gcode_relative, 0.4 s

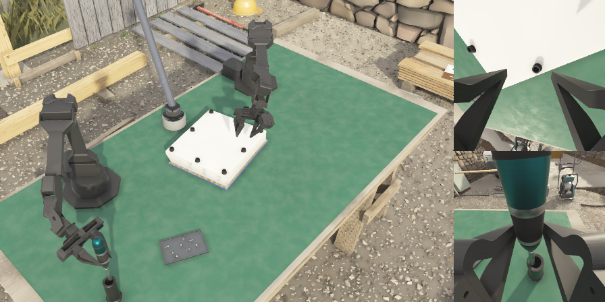R 492 -680 192, 93 13 -34, 14 -99 -1, 31. L 377 34 129, -11 -36 -93, 39 84 -37, 60. Camera 1256 -977 1271, -51 53 -67, 73 69 -1

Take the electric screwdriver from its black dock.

T1 G91 G1 X-13.9 Y70.6 Z25.2 A-1.0 B-0.5 C5.7 S26.6
T2 G91 G1 X-9.0 Y16.9 Z32.9 A-5.8 B19.8 C21.7 S59.9
